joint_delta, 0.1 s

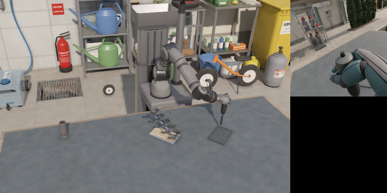R joints 9 29 22 95 64 62 -39, 461 260 941, -56 66 -50, 79 61 -7, 2, tips 13 28 103, 18 44 104, 3 42 104. Torso joints 430. Base. Camera 1742 -602 1843, -82 24 -52, 27 96 1

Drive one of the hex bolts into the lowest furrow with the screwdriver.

R499477500478488522532498t501503499i500497499m500500500 B500500500
